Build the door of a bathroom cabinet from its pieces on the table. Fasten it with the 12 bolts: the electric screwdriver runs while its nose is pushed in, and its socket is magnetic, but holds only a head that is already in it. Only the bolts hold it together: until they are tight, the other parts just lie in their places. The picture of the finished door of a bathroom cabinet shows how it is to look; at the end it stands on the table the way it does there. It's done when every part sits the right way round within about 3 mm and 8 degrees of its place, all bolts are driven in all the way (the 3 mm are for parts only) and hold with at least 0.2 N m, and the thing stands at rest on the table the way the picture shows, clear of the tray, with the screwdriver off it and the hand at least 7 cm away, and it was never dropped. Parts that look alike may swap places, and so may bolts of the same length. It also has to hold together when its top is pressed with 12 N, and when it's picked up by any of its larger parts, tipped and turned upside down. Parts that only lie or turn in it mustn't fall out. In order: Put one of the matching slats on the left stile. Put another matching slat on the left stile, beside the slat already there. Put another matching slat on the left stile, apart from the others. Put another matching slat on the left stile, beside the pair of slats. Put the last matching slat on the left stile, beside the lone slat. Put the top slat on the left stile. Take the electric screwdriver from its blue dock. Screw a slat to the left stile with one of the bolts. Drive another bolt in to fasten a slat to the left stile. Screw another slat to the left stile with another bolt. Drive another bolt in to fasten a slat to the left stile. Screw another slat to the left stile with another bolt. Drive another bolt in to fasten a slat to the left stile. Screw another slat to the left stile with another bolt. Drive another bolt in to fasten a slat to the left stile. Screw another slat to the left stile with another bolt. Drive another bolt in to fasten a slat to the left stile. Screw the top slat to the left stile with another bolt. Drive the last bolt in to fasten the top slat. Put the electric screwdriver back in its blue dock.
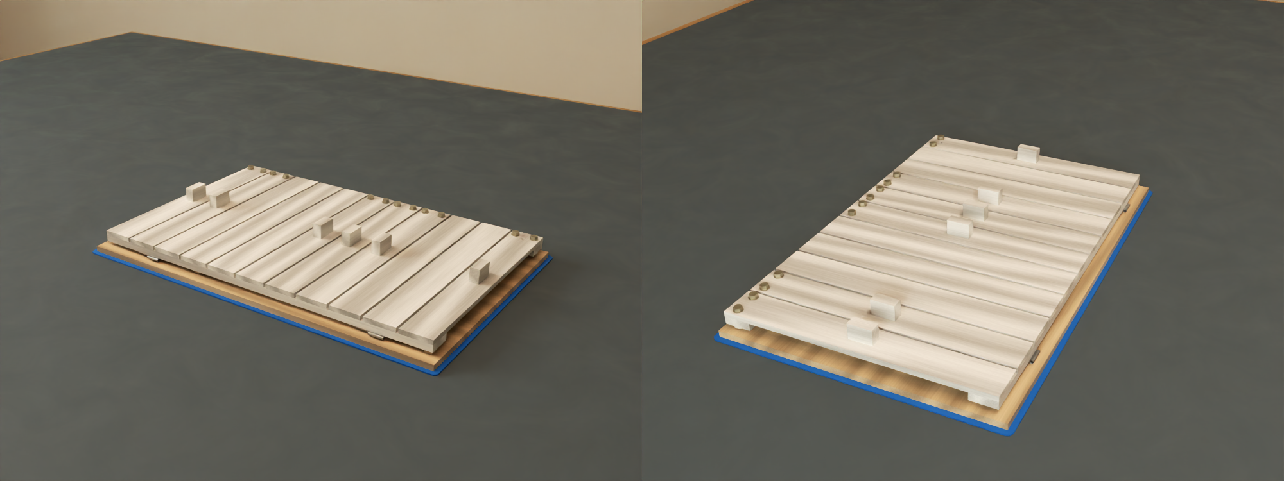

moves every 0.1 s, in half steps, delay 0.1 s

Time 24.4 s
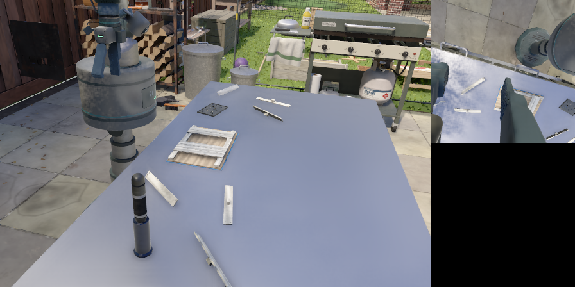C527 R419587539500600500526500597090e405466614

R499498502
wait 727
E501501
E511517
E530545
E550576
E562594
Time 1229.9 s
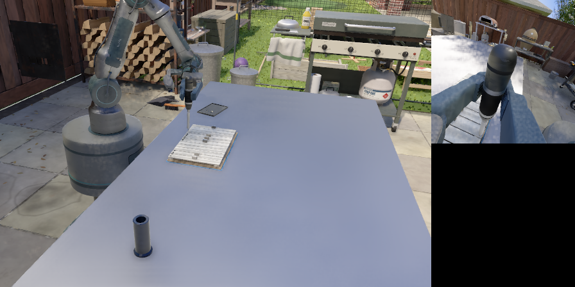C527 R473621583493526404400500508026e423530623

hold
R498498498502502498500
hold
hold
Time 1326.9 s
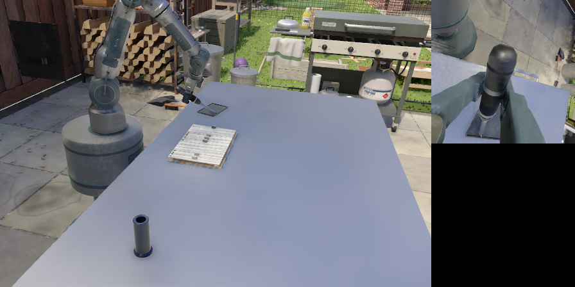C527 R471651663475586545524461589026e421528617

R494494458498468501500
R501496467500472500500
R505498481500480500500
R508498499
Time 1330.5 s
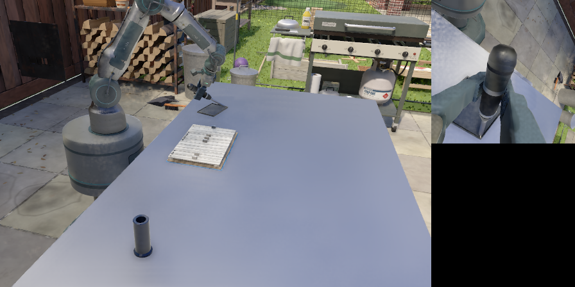C527 R481649675463586536499461592026e435535625

R498496498
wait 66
R499498492498494498500
R505500484496486498500
R507502482496484498500
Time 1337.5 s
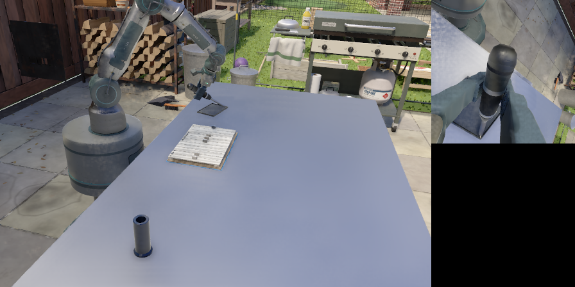C527 R482650674463586535498462592026e435535625

R508502490
R504502498498496498500
R502498502
R502498500496496498500
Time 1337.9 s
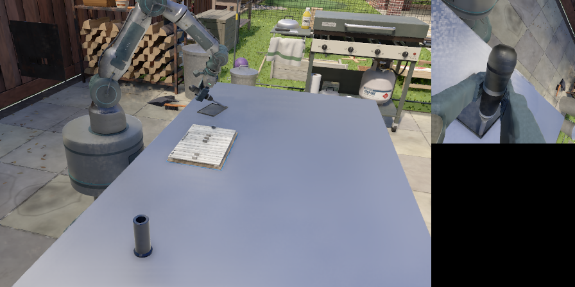C527 R483651672461587530490464593026e437537626

R502500496488492496500
R500502494482488493500
R498502494481486491500
R499502492481486490500
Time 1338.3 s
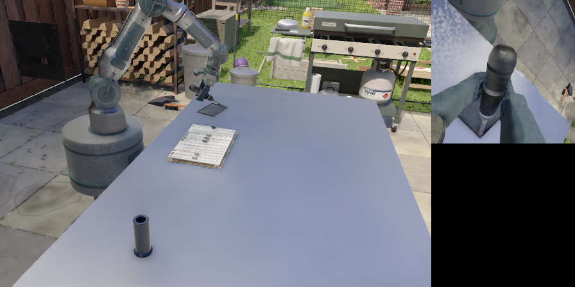C527 R483651672462590522485471594026e437537628

R499502492479486491500
R497500491479486493500
R498500491479486492500
R498500491481484494500
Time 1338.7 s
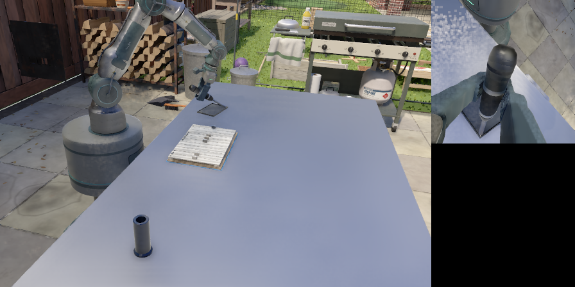C527 R483652670467594505475486596026e435537632

R498500491481484493500
R498500491480484492500
R499500491479486493500
R499500491479486492500
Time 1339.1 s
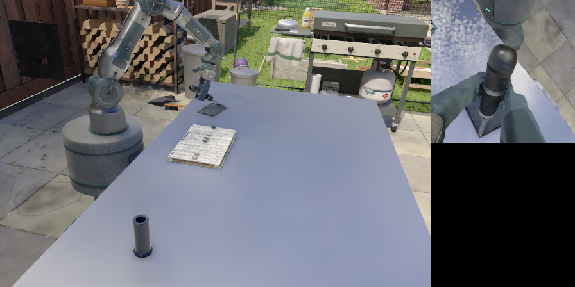C527 R483653669472595488464501593026e434538636

R500500489479484493500
R501500489479484493500
R500498491479486494500
R500498491481486494500
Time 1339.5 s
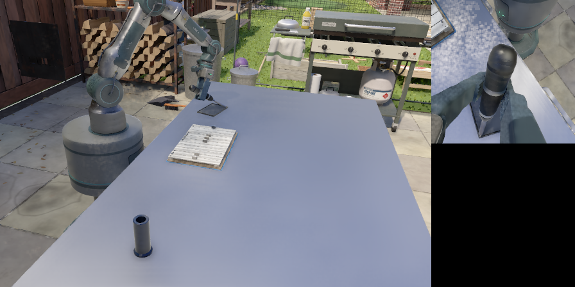C527 R484654667480594472456517588026e433539640

R501498491481484493500
R501496491484486495500
R501494496
R500492500497498500500
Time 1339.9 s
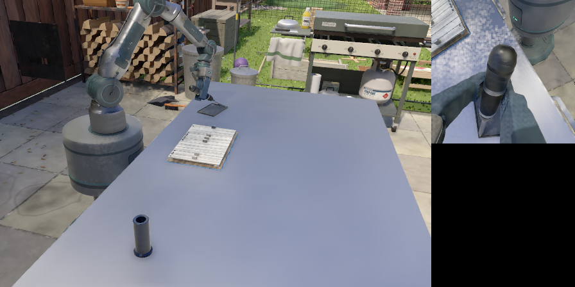C527 R484654665488590458449531580026e432540644

R500492500
R500492500
R501490498
R501490498
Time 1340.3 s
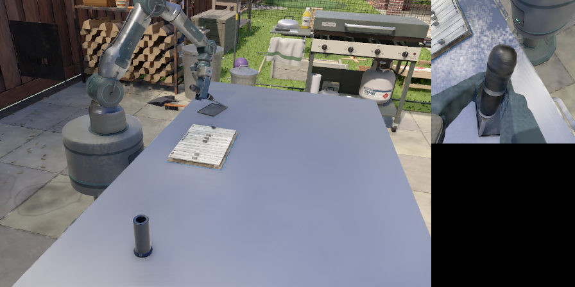C527 R485653665488589456448532579026e432540644

R501490498
R498490499
R494488498
R490484497
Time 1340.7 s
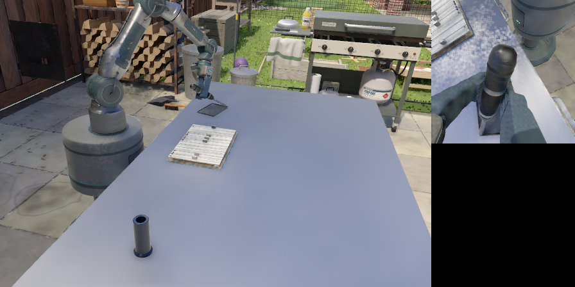C527 R485652665488589456448532579026e432540644

R488482496
R488478496
R489476494
R492478497
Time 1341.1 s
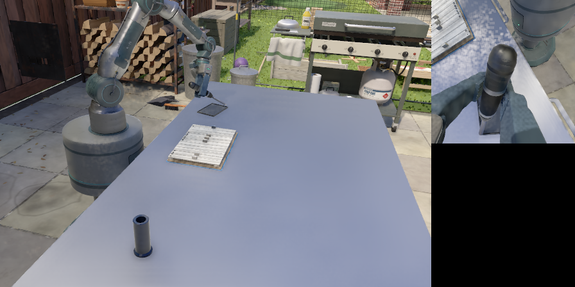C527 R483649665488589456448532579026e430538642

hold
hold
R498496499
hold
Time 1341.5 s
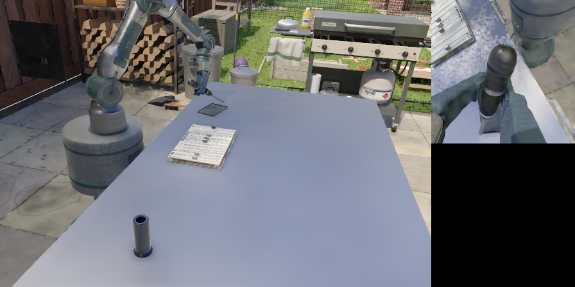C527 R483647664488589456448532579026e429537642

hold
hold
hold
hold
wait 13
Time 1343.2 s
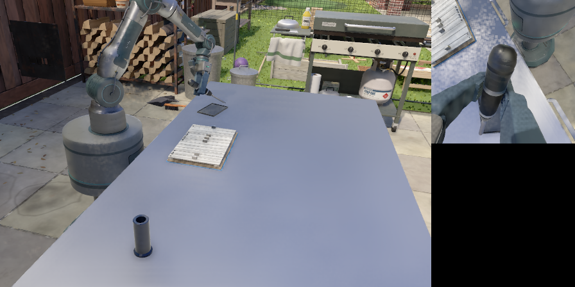C527 R483647664488589456448532579026e429537642

hold
hold
hold
hold
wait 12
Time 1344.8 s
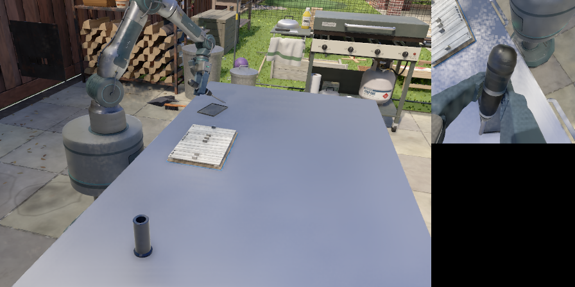C527 R483647664488589456448532579026e429537642

hold
hold
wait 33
R498488496500498500500
R498478493498496503500
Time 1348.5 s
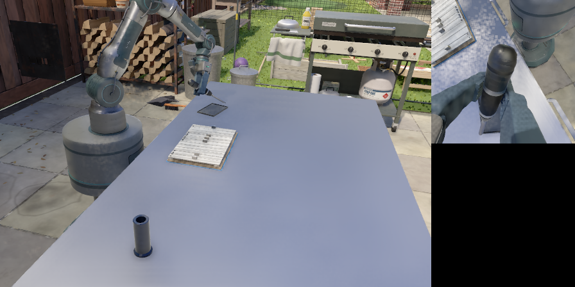C527 R483647664488589456448532579026e429537642

R501464478496492509500
R501454460492486517500
R498448439490482522500
R491448424486480525500
